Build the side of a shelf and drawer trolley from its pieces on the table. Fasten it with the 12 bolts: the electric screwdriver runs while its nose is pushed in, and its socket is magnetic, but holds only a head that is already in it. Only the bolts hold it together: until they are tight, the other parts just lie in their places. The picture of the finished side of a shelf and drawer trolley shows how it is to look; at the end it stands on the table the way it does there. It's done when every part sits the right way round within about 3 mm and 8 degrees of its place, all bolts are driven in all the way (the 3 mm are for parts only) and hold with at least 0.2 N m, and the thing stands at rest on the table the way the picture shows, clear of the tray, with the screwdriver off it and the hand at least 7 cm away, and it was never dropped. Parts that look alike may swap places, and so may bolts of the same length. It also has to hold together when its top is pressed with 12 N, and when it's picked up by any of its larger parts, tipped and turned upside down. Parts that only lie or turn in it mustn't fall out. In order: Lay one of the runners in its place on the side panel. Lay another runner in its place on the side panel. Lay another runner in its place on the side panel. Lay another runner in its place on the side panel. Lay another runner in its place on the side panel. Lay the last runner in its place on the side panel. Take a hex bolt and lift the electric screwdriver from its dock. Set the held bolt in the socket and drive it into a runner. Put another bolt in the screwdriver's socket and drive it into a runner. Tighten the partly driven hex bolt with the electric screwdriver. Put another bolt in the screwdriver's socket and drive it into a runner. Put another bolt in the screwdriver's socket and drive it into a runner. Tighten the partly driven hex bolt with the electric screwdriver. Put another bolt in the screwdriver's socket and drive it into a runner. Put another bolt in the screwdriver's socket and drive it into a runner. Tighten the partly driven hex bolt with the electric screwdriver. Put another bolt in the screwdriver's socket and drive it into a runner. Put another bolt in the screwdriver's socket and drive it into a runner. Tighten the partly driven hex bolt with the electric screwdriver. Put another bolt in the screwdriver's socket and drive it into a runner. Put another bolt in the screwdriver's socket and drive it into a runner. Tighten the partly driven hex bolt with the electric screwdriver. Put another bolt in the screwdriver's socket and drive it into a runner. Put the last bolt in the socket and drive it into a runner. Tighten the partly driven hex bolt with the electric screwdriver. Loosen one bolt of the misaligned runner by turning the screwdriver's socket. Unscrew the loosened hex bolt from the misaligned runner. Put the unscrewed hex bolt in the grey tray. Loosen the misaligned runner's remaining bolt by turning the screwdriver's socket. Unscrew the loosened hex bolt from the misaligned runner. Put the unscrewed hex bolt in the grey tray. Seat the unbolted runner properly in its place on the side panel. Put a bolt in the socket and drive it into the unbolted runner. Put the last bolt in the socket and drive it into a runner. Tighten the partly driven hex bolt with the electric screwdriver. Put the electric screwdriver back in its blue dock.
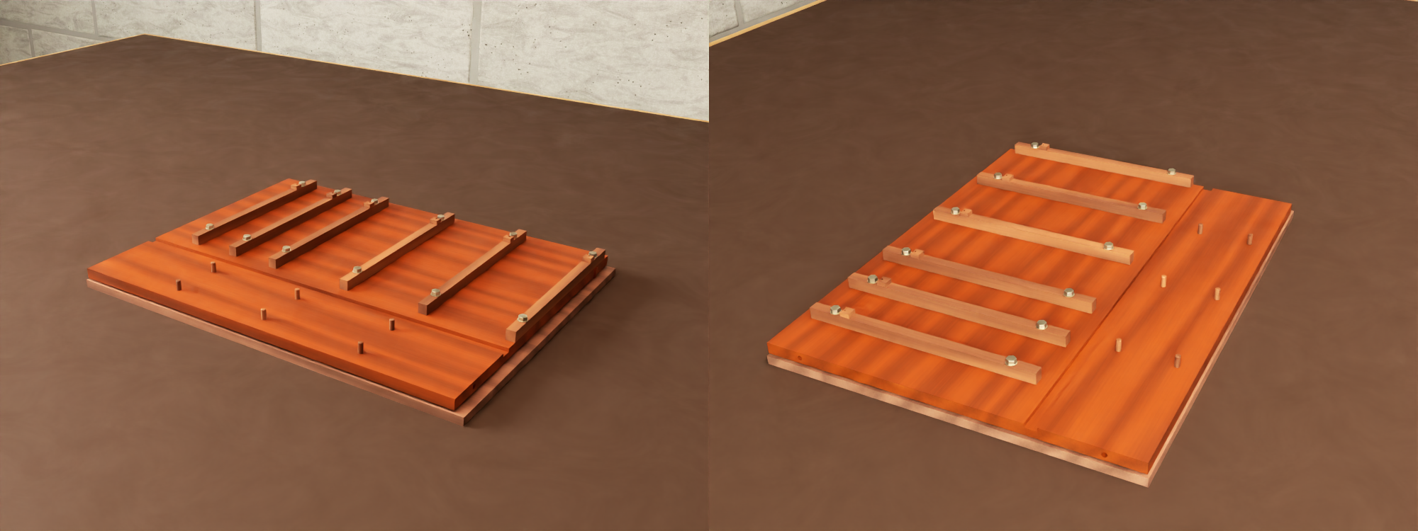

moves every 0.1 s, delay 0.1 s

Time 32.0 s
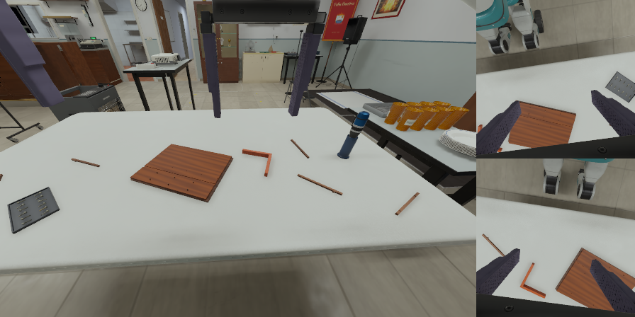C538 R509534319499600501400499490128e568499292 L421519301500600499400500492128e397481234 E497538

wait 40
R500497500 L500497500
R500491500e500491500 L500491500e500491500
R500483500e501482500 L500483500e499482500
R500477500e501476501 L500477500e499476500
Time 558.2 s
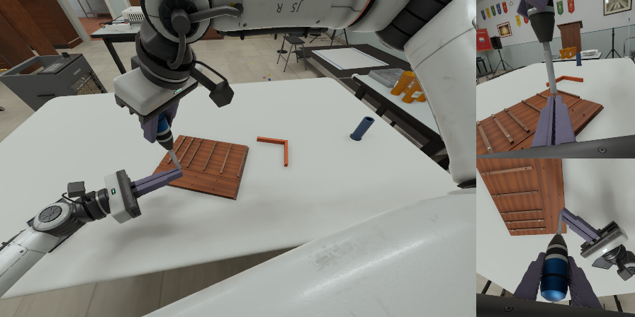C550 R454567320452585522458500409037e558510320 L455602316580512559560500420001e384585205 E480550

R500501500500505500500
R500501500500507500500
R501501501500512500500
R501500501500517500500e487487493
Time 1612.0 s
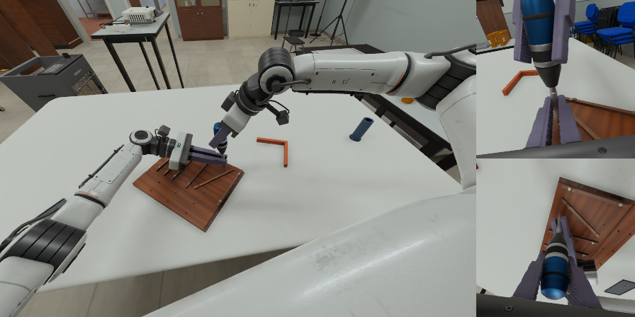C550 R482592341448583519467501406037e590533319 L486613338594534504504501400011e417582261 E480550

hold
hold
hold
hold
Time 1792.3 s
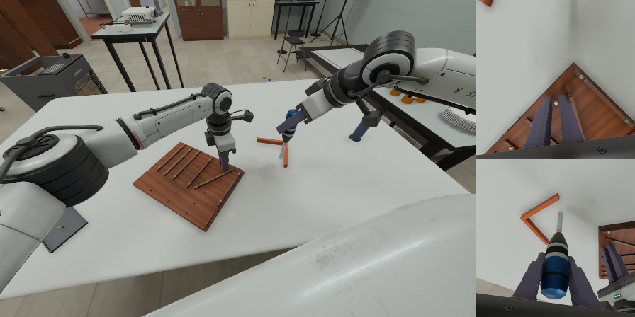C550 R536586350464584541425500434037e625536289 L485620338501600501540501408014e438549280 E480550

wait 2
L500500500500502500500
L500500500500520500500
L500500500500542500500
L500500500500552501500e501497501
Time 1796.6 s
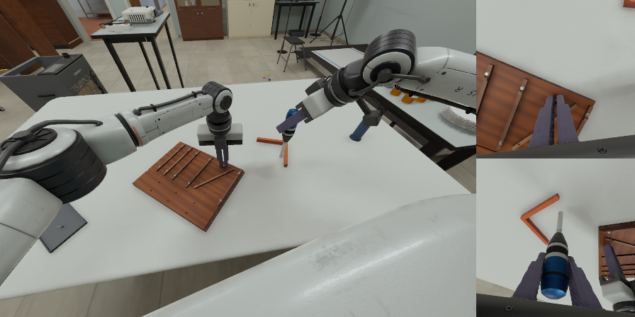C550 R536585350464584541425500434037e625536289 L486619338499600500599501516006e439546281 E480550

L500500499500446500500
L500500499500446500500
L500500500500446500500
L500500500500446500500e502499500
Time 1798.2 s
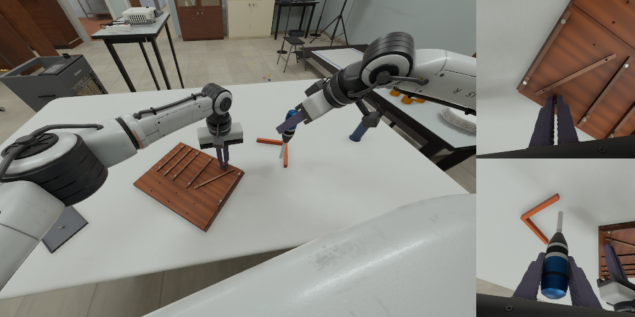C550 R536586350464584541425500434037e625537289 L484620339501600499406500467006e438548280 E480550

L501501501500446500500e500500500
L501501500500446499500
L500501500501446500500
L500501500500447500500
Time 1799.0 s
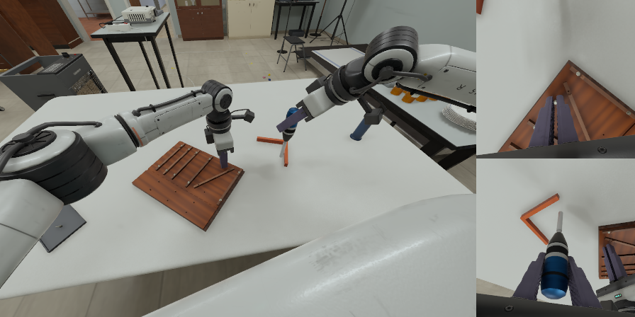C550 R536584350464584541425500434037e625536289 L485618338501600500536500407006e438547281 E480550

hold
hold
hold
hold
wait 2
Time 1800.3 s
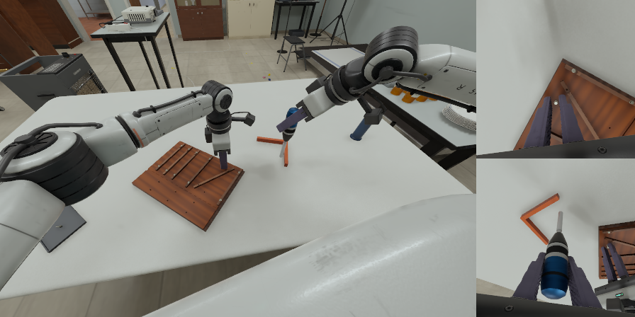C550 R536584350464584541425500434037e625536289 L484619338501600500505500400014e439548280 E480550

L500499499500554500500
L500500499500554500500e499498500
L500500500500554500500
L500500500500554500500
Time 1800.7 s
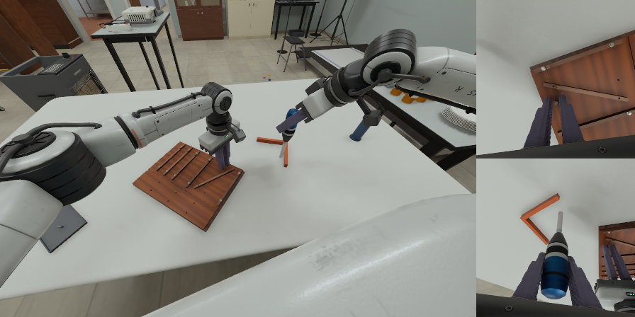C550 R536585350464584541425500434037e625537289 L484619339501600500429500429014e438548280 E480550

L500501499500554500500
L500500500500554500500e501497500
L500500500500553500500
L500500500500553500500
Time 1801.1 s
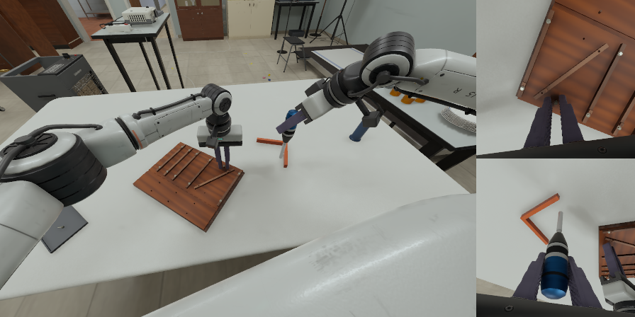C550 R536586350464584541425500434037e625537289 L485620340501600499400501504014e438548280 E480550

L500500500500554500500
L500499500500554500500
L500499500500554501500e501496501
Re500503501 L500499500500554501500
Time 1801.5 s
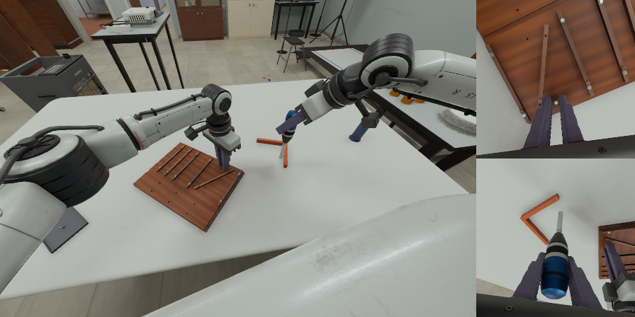C550 R536586350464584541425500434037e625536289 L486620340500600499436501576014e438548280 E480550

L500499500500554500500
L500499500500554499500
L499501500500554500500
L499500501500554500500
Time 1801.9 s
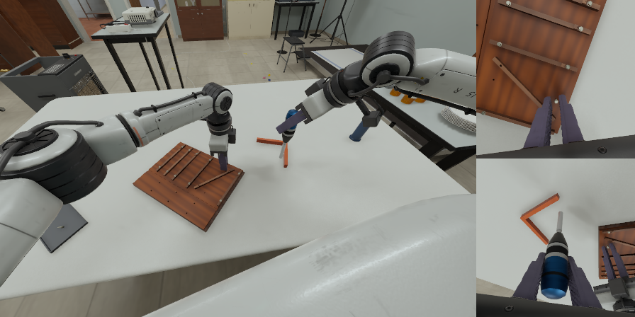C550 R536586350464584541425500434037e625537289 L487620339499600499513501599014e439546281 E480550

L500500500500554500500
L500500500500553500500e499498500
Re500500500 L500500499500554500500
L500499500500554500500
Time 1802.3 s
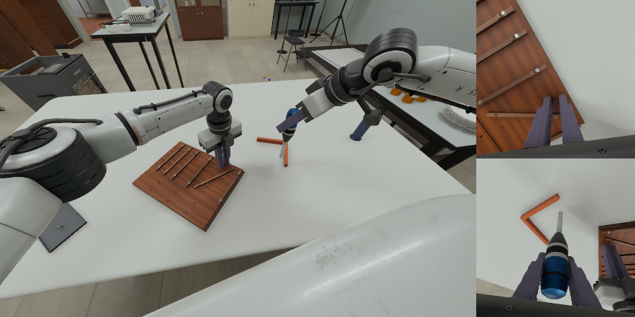C550 R536585350464584541425500434037e625536289 L487619338499600500582501557014e439545281 E480550

L500500500500554500500
L501502499500553499500
L501500500500539499500
L499499500501517500500
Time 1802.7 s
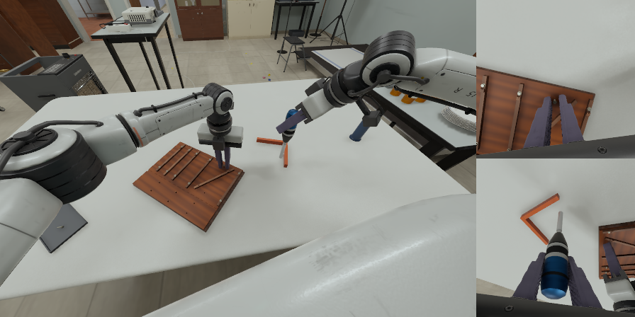C550 R536586350464584541425500434037e625537289 L486620337500600501598500482014e439546281 E480550

L500500500500504500500
L500500500500500500486
hold
hold
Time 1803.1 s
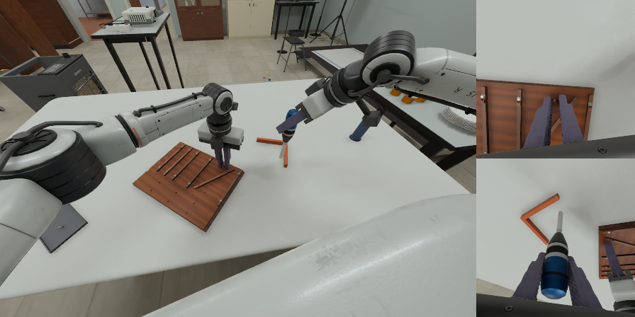C550 R536586350464584541425500434037e625537289 L486620337500600501596500473014e438547281 E480550

hold
hold
L501500500500486500500
L500500500500463500500e501498500
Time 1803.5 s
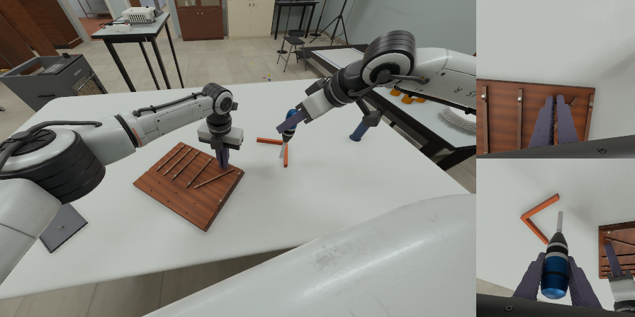C550 R536586350464584541425500434037e625537289 L486620337499600501597501477006e438546281 E480550

L500500500500450500500
L500500500500447500500
L500500500500446500500
L500500500500446500500e500499500
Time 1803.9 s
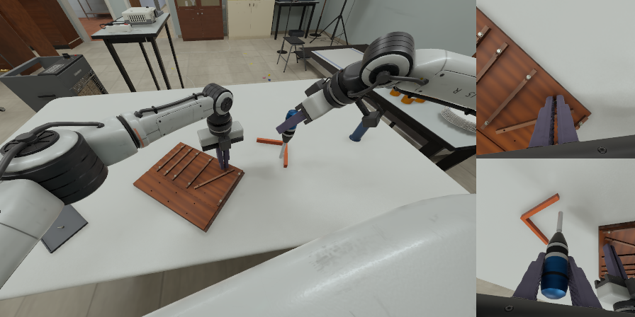C550 R536586350464584541425500434037e625537289 L487620338499600500587501549006e439547281 E480550

L500500500500446500500
L500500500500446500500
L500500500500446500500
L500500500500446500500e500498500
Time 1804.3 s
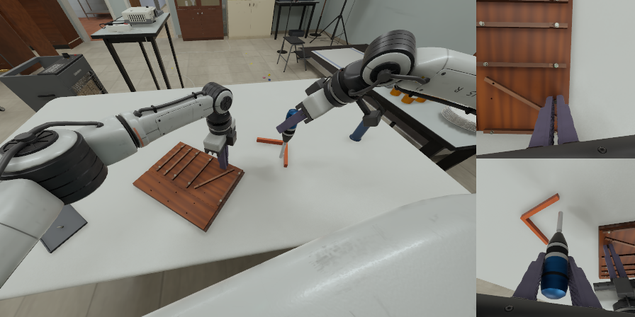C550 R536586350464584541425500434037e625537289 L487619339499600500522501597006e439547281 E480550

L500500500500446500500
L500500500500446500500
L500500500500447500500
L499500500500447500500e500499500
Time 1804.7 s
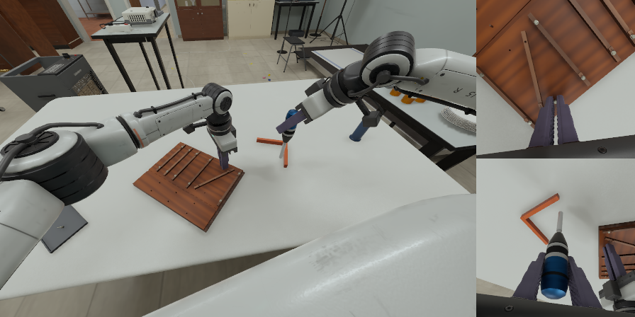C550 R536586350464584541425500434037e625537289 L486620340499600499443500582006e439547281 E480550

L499500500500446500500
L500500500500446500500
L500500500500446500500e500500501
L500500500500446500500
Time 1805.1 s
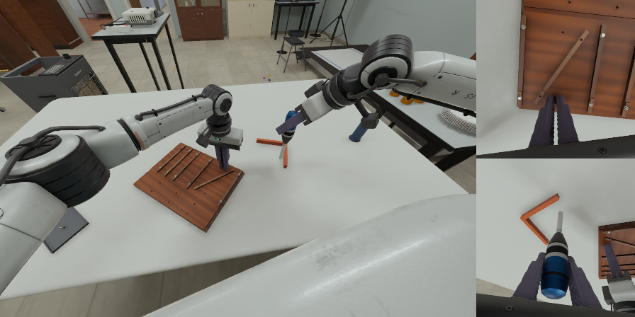C550 R536587350464584541425500434037e625537289 L485621340500600499401500514006e439548280 E480550

L500500500500446500500
L501500500500446499500
L501500500500446499500e499499500
L501500500500446500500
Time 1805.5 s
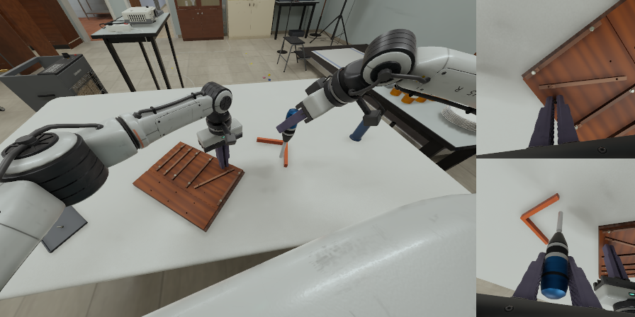C550 R536585350464584541425500434037e625537289 L484619339501600499423500436006e438548280 E480550

L501500500500446500500
L501500500501446500500
L501500500501447499500e498499500
L501500500500447499515
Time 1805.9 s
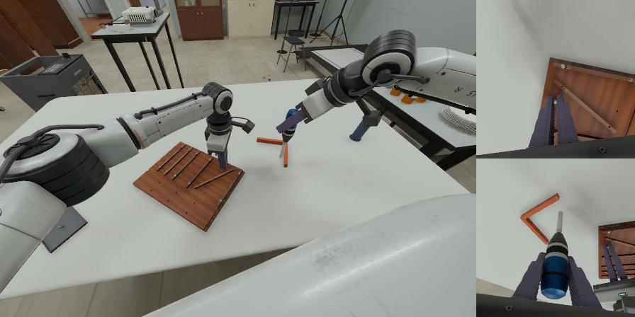C550 R536586350464584541425500434037e625537289 L484619338500600500495500400006e439548280 E480550

L501500500500460499508
L501500500500483500500
hold
L501500501501500500500
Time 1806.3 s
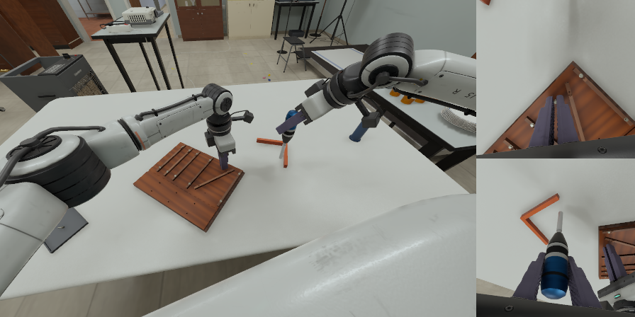C550 R536586350464584541425500434037e625537289 L485620337500600500540500408016e439549280 E480550

hold
hold
hold
hold
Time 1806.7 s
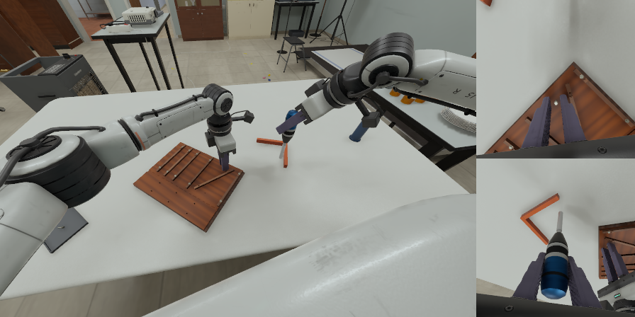C550 R536586350464584541425500434037e625537289 L485620338500600501540501408014e439549280 E480550

hold
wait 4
L500500499500510500500
L500500499500532500500
L500500500500548500500
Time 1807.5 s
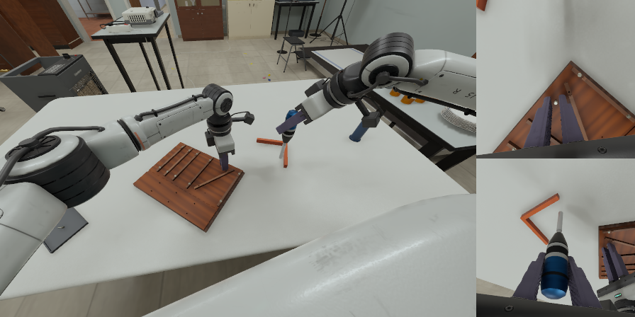C550 R536586350464584541425500434037e625537289 L485620338500600501527501404014e438549280 E480550

L500500500499553500500e500497501
Re500502500 L500500499499554500500
L500499499500554500500
L500499500500554500500
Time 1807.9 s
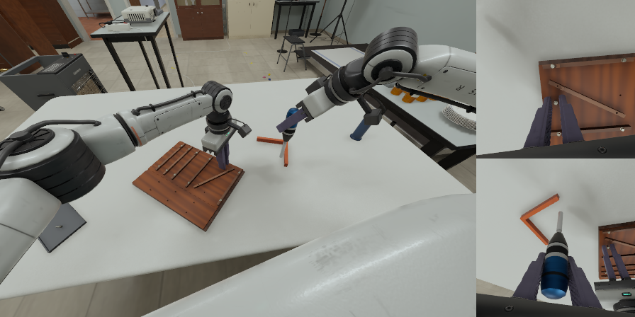C550 R536585350464583541425500434037e625537289 L484619338501600500449500414014e438547280 E480550

L500501500500554500500
L500500500500554500500
L500500500500554500500
L500500500500554500500e502498501
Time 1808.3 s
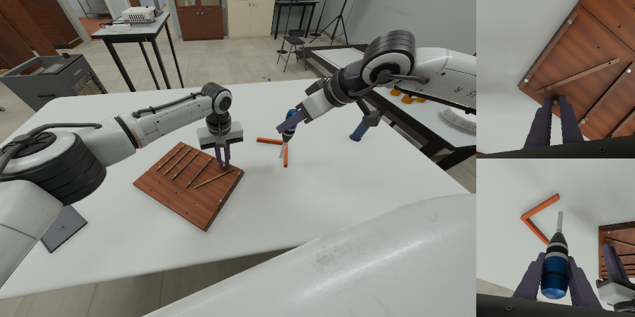C550 R536586350464584541425500434037e625536289 L484619340501600499402501480014e438547280 E480550

L500500499500554500500
L500499499500554500500
L500500500500553500500
L500500500500553500500e502497501
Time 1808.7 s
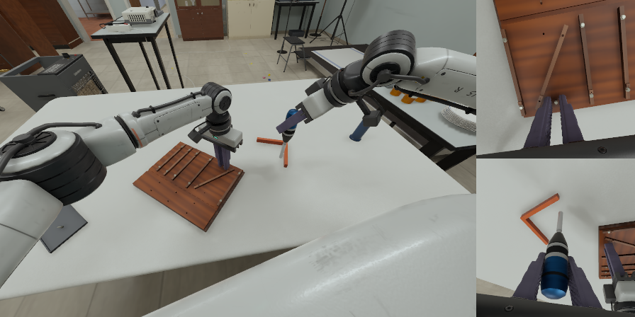C550 R536586350464584541425500434037e625537289 L486619340500600499419501559014e438547280 E480550

L500500500500554500500
L500500500500554500500
L500500500501554500500
L500500500501554500500e500497500
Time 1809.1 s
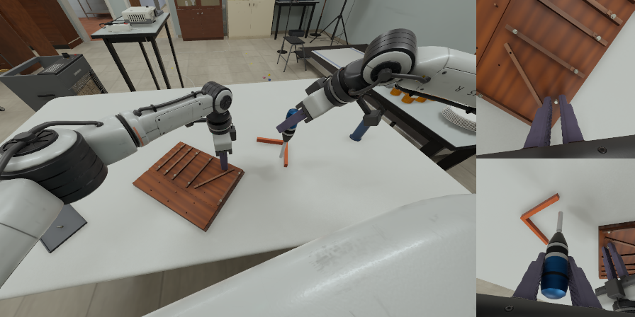C550 R536585350464584541425500434037e625536289 L487619339499600499488501599014e439547281 E480550

Re500499500 L499500500500554500500
L500500500500554500500
L500500500500554500500e500498501
L500498501500554500500
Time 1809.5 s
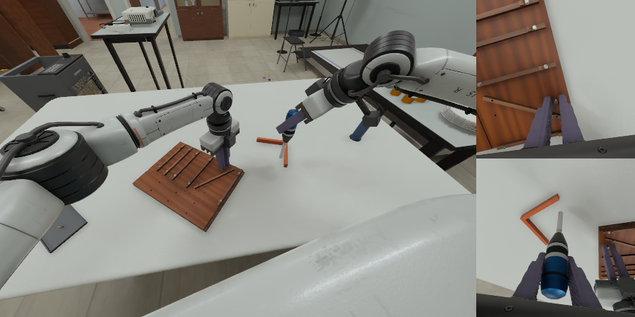C550 R536585350464584541425500434037e625536289 L487619338499600500566501576014e439547280 E480550

L500500500500554500500
L500500499500553500500
L500500500500553500500e498498500
Re500498500 L500500500500543500500
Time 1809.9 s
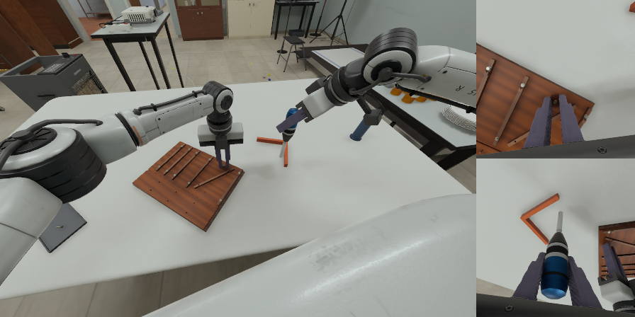C550 R536585350464584541425500434037e625536289 L486618337499600500600501503014e439546281 E480550

L500499500500522500500e499499499
hold
hold
L500500501500500500486
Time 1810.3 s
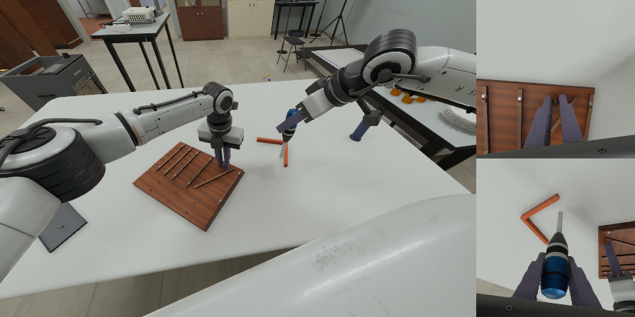C550 R536585350464584541425500434037e625536289 L486619337499600501596501473014e439545281 E480550

L500500500
hold
hold
hold
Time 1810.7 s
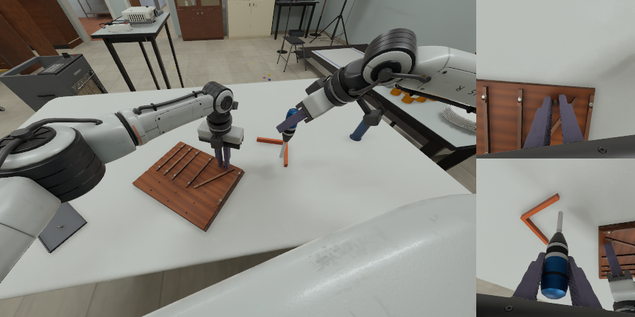C550 R536585350464584541425500434037e625536289 L486619337499600501596501473010e439545281 E480550

hold
L500500500500489500500
L500500500500468500500
L500500500500452500500
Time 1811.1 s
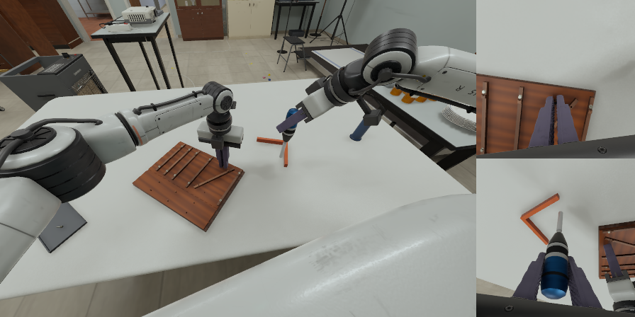C550 R536585350464584541425500434037e625536289 L486619337499600501599501487006e439546281 E480550

L500500500500447500500e499499500
Re500500500 L500500500501446500500
L500500500500446500500
L500500500500446500500
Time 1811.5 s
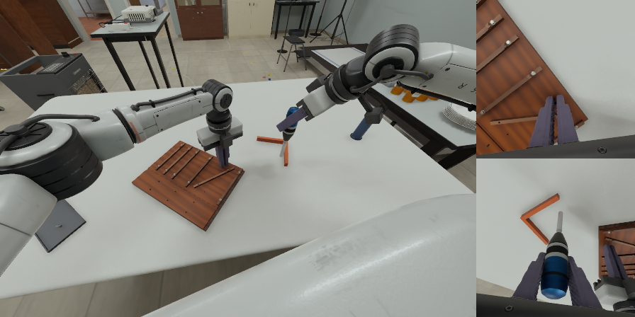C550 R536584350464583541425500434037e625537289 L487619338499600500578501563006e439545281 E480550

L501500499500446500500
L501500499500447500500
L501500499500447500500
L501500499500446500500
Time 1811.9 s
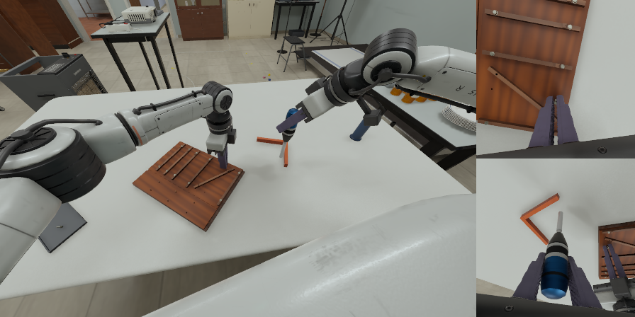C550 R536585350464584541425500434037e625536289 L487619339499600500507501600006e439546281 E480550

L500500499500446500500e499499500
L500500499500446499500
L500500499500446500500
L500500499500446500500
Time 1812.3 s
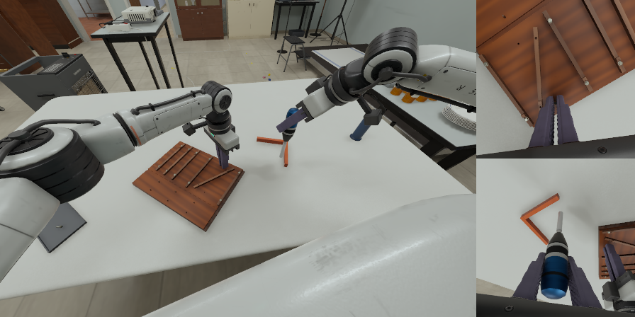C550 R536585350464584541425500434037e625536289 L486619340500600499431500572006e438546281 E480550

L501500499499446500500e501499500
Re500499500 L501500499499446500500
L501500499500446500500
L501500500500446499500
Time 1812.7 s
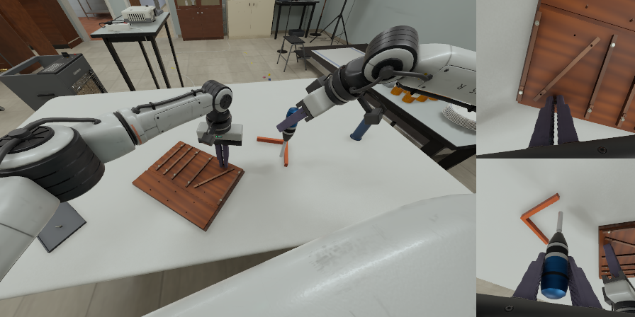C550 R536585350464584541425500434037e625536289 L485619340500600499400500497006e438546281 E480550

L501500500500446499500
L500500500500446500500
L500500499500447500500
L500500499500447499500e499500500
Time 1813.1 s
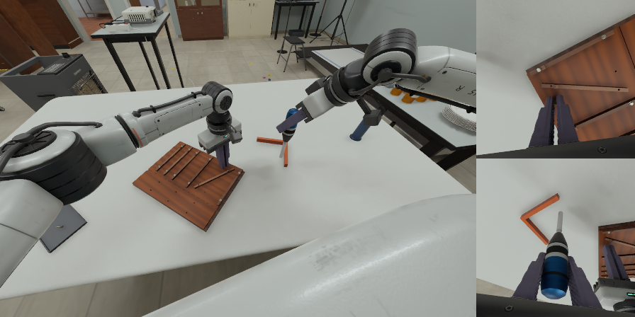C550 R536585350464584541425500434037e625536289 L484619339500600500435500424006e438547280 E480550

L500500499500446499500
L501500500500446500500
L500500500500446500500e501500500
L500500500500456499514
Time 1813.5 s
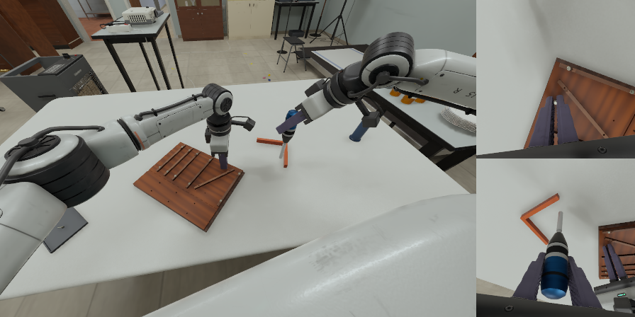C550 R536586350464584541425500434037e625536289 L484620338500600501511501401006e438549280 E480550

L500500500500478499508
hold
hold
hold
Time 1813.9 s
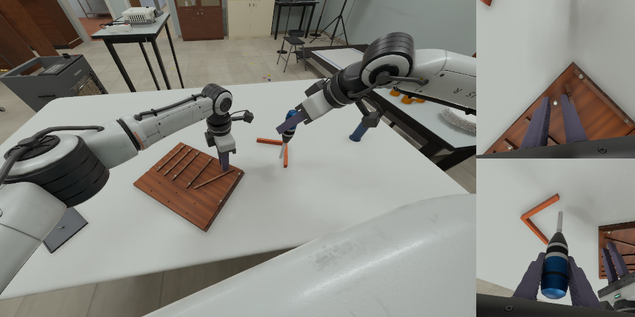C550 R536586350464584541425500434037e625536289 L485620337501600501540500408014e438549280 E480550

hold
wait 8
L500500499500508500500
L500500499500530500500
L500500499500547500500
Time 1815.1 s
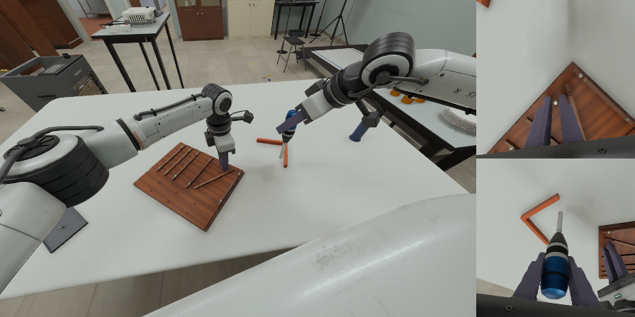C550 R536586350464584541425500434037e625536289 L485620337501600501535500406014e438549280 E480550

L500500500500553500500e500497501
L500500500500554500500
L500499500500554500500
L500500499500554500500
